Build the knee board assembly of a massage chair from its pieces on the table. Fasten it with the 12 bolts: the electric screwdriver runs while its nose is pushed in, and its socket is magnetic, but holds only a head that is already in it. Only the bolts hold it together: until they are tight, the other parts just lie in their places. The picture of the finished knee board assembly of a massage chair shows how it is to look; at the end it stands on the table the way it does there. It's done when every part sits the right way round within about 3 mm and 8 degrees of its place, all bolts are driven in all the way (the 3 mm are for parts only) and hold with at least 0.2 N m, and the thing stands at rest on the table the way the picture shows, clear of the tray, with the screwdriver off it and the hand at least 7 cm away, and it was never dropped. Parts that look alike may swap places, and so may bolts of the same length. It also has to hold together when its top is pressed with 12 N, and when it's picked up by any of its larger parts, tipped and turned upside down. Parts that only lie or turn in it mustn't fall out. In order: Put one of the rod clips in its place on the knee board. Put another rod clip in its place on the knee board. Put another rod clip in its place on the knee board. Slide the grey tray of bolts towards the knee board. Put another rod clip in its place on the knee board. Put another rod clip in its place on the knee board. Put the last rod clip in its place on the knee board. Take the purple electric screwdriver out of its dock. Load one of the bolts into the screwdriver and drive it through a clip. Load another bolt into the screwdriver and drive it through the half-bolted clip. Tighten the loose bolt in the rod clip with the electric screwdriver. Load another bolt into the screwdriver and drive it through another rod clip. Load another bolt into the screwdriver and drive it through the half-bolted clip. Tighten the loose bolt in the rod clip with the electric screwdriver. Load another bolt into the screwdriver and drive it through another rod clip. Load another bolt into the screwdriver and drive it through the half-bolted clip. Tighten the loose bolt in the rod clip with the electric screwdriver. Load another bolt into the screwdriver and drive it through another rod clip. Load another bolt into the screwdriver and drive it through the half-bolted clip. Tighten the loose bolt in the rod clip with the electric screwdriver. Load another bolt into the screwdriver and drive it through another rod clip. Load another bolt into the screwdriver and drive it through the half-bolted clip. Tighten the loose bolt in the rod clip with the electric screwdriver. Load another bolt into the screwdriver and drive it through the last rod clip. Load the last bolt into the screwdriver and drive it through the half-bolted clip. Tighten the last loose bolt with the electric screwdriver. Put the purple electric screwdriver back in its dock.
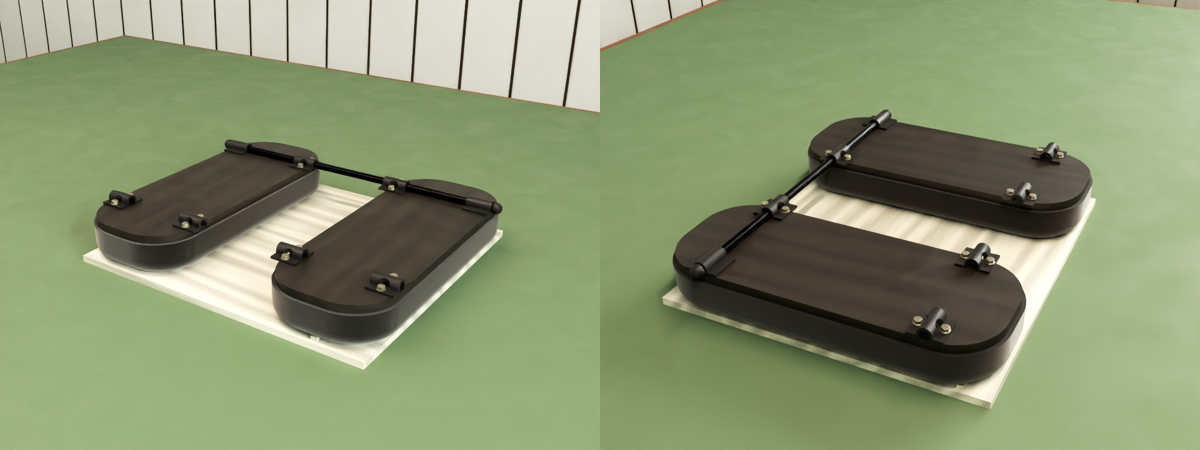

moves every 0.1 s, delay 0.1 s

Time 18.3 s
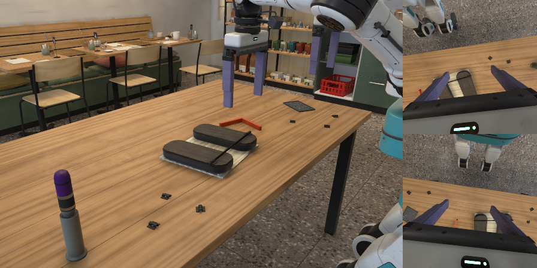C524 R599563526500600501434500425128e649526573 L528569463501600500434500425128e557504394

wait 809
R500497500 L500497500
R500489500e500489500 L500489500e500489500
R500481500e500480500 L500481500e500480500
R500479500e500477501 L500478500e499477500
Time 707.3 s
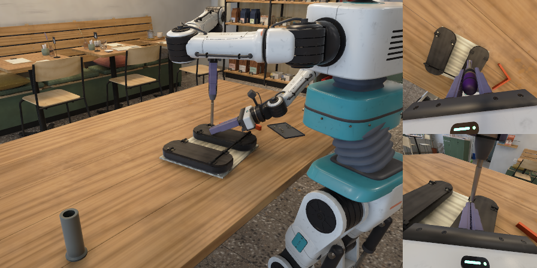C524 R508628548412544517519499598002e619560575 L508589548499600500498500600032e486535478

L496505501500503500500
R501505501 L498504501
L499503500
L500502500
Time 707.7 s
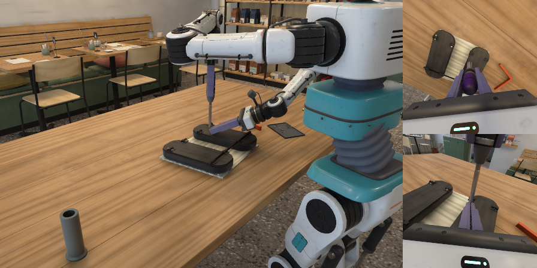C524 R508628548412544517519499598002e619560575 L507591548499600500500500600032e486536477

L500502500
L498502500
L497502500
L498502499
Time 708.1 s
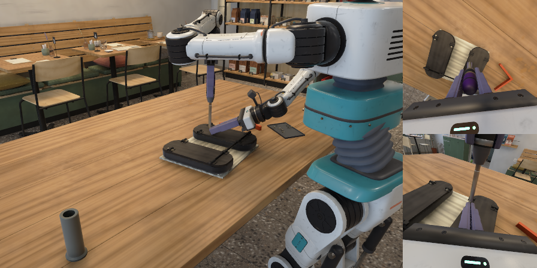C524 R508628548412544517519499598002e619560575 L506592548499600500501500600032e486536477

L500502498
L502502498
L502502498
L501501500499496500500
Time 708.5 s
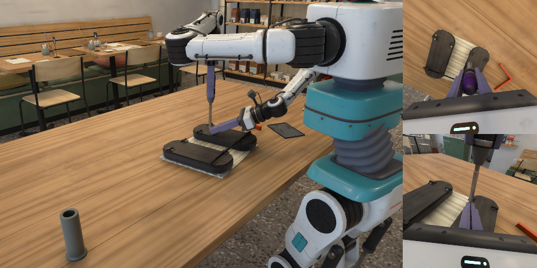C524 R508628548412544517519499598002e619560575 L507592548498600501500499600032e486536477

L500500501499492500500
L500499503499490500500
L500499503500491499500
L499499502500499499500e500496500
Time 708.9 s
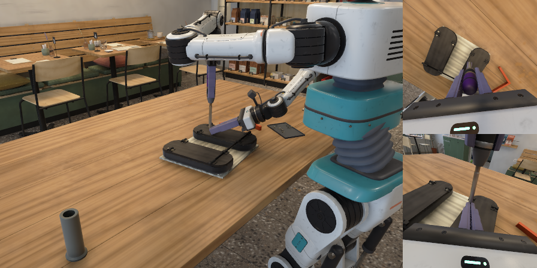C524 R508628548412544517519499598001e619561575 L507592548498600499487501599032e487537478

L499499501501508500500
L498499500501515500500
L497499499501517500500
L498499500501515500500
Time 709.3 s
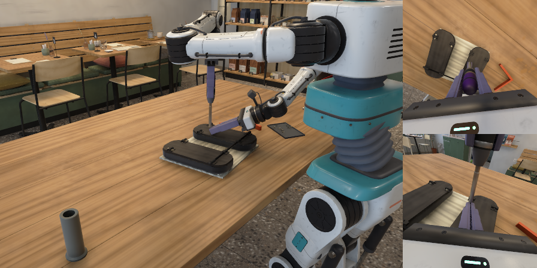C524 R508628548412544517519499598002e619560575 L506592548500600500506500600032e486536477

L500499500500510501500
L501499500500499501500
L500500500500490501500
L500500500500492500500
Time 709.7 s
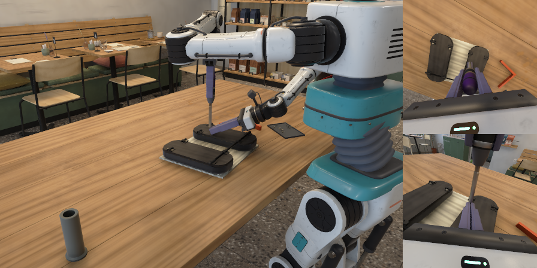C524 R508628548412544517519499598002e619560575 L507592548499600500507500600032e486536477

L500500501500497500500
hold
hold
hold
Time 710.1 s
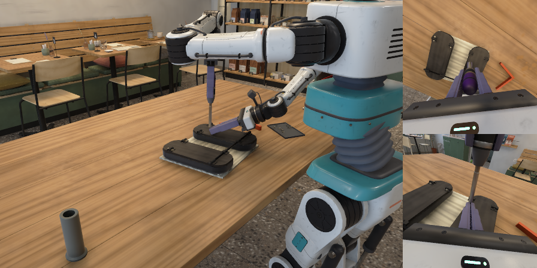C524 R508628548412544517519499598002e619560575 L507592548499600500504500600032e486536477

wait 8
R501505501499500498515
R501505501499500498507
hold
hold
hold
hold
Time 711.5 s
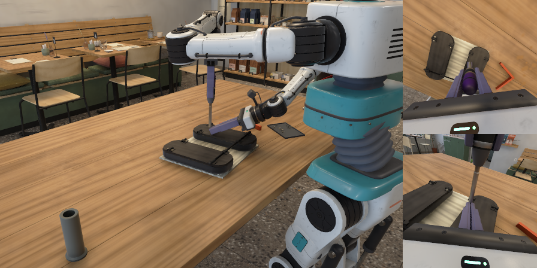C524 R508628548412544517519500598007e619560575 L507592548499600500504500600032e486536477

hold
R501505500 L499499500
hold
hold
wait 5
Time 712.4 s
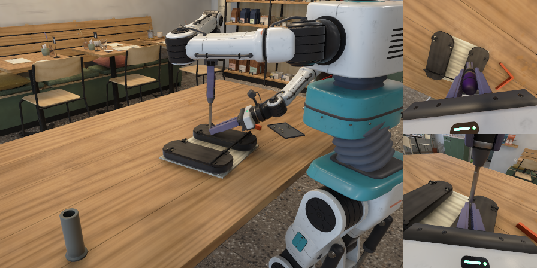C524 R508628548412544517519499598007e619560575 L507592548499600500504500600032e486536477

hold
hold
hold
hold
hold
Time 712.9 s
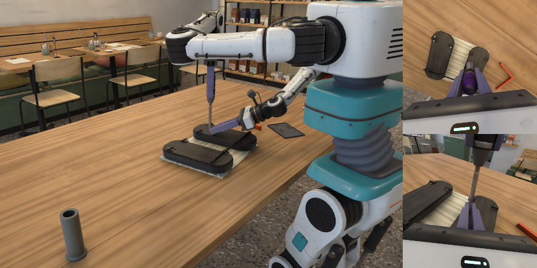C524 R508628548412544517519499598007e619560575 L507592548499600500504500600032e486536477

hold
hold
hold
hold
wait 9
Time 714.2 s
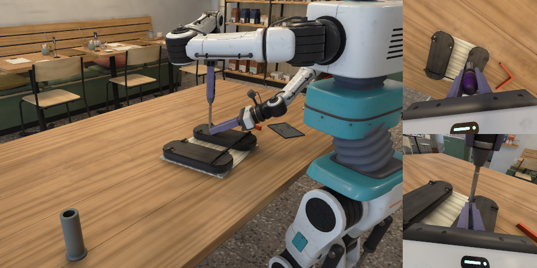C524 R508628548412544517519499598007e619560575 L507592548499600500504500600032e486536477

hold
hold
hold
hold
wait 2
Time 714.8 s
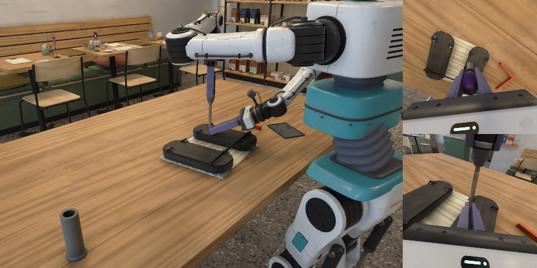C524 R508628548412544517519499598007e619560575 L507592548499600500504500600032e486536477

hold
L500498500
L500492499
L498487498
L488487491
L476490482
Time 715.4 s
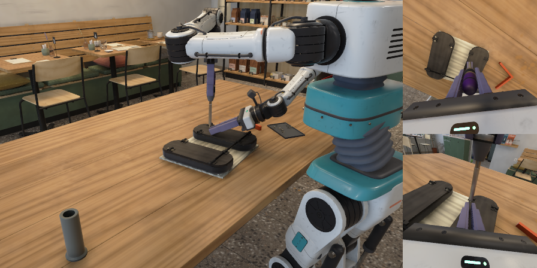C524 R508628548412544517519500598007e619560575 L507589548499600500504500600032e486535477

L468494477
L467499476
L469503478
L473506480
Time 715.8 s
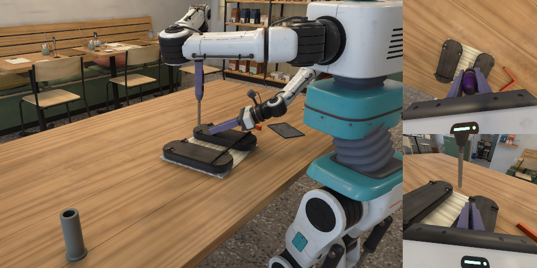C524 R508628548412544517519500598007e619560575 L493587537499600500504500600032e482534463

L478509484e497499481
L484510487
L491510492
L496509497
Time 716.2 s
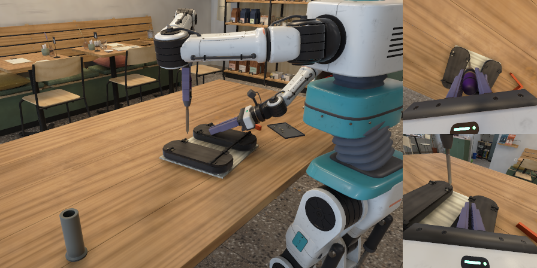C524 R508628548412544517519499598007e619560575 L484591531499600500504500600032e481535456

L499505500
hold
hold
hold
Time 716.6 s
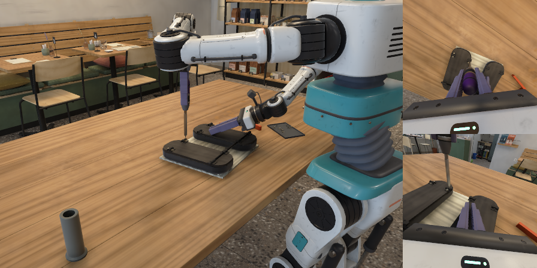C524 R508628548412544517519499598007e619560575 L484593530499600500504500600032e481535456

hold
hold
hold
hold
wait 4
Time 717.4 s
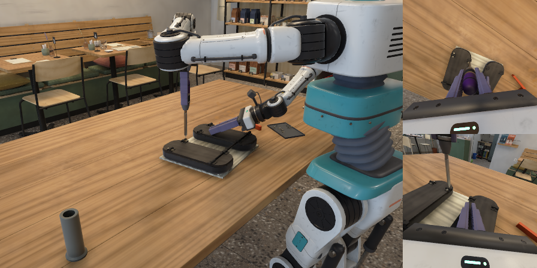C524 R508628548412544517519499598007e619560575 L484593530499600500504500600032e481535456

hold
hold
hold
hold
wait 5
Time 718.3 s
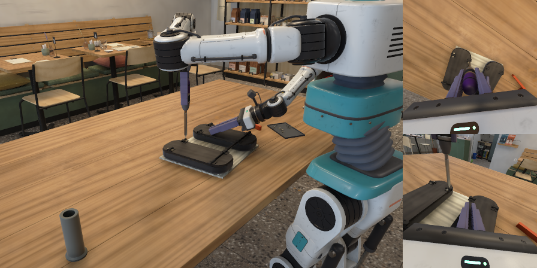C524 R508628548412544517519499598007e619560575 L484593530499600500504500600032e481535456

hold
hold
hold
hold
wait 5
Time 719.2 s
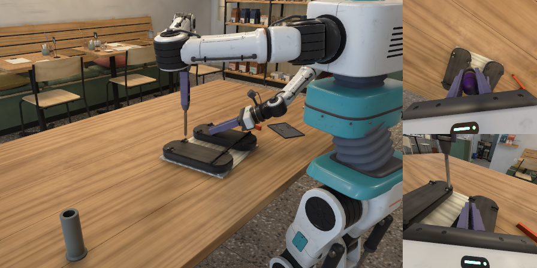C524 R508628548412544517519499598007e619560575 L484593530499600500504500600032e481535456

hold
hold
hold
hold
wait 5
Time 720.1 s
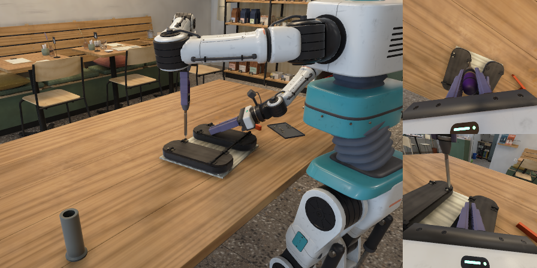C524 R508628548412544517519499598007e619560575 L484593530499600500504500600032e481535456

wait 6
L498501500
L494502501
L491504502
L492505502
L495505501
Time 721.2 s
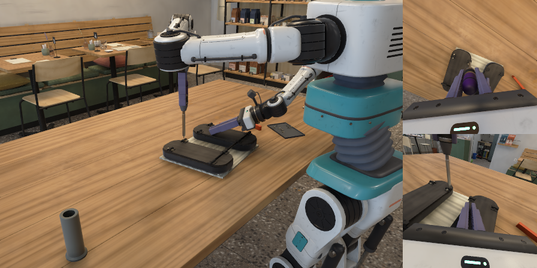C524 R508628548412544517519499598007e619560575 L481594531499600500504500600032e481536456

L497504500
L499503500
L500502500
L500502500
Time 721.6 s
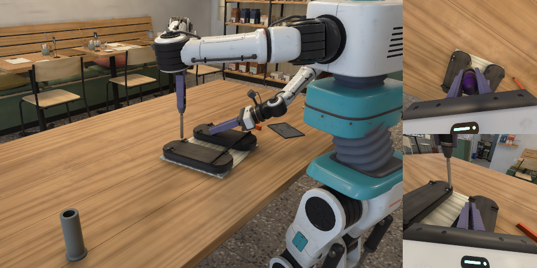C524 R508628548412544517519499598007e619560575 L480596531499600500504500600032e481536456

L500502500
L500503500
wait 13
L500501500
L500499500
L500498500
L500497500
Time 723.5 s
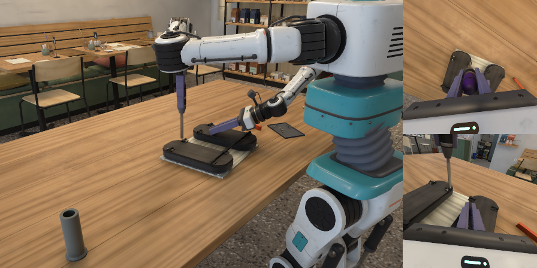C524 R508628548412544517519499598007e619560575 L481596531499600500504500600032e481537456

hold
L499500500
L499502500
L500502500
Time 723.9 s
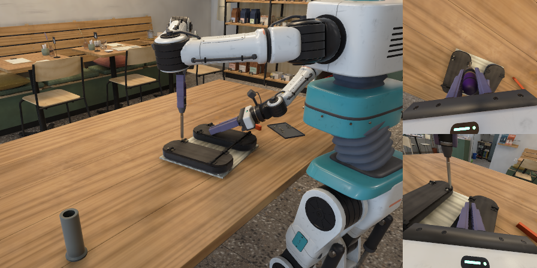C524 R508628548412544517519500598007e619560575 L481596531499600500504500600032e481536456

L500501500
L500501500
L500501500
hold
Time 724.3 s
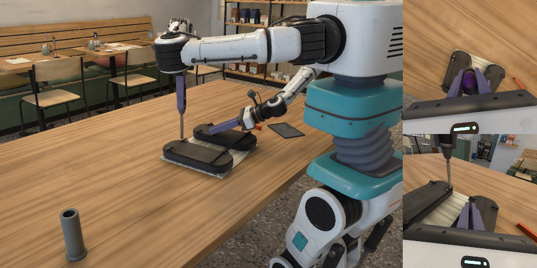C524 R508628548412544517519500598007e619560575 L481597531499600500504500600032e481537456

L500500501
hold
hold
hold
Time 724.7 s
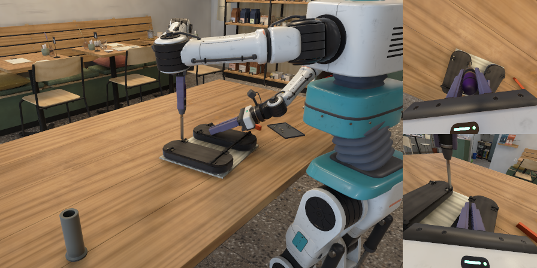C524 R508628548412544517519500598007e619560575 L481597531499600500504500600032e481537456

hold
hold
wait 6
L500500501
L500501501
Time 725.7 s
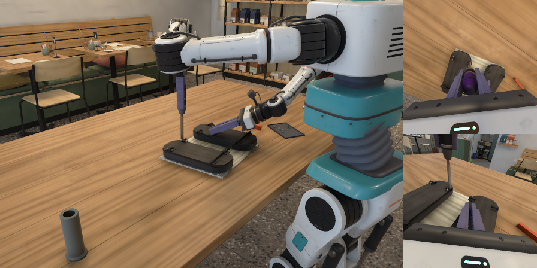C524 R508628548412544517519499598007e619560575 L481597531499600500504500600032e481537456

hold
L501501500
L501501501
L502501502
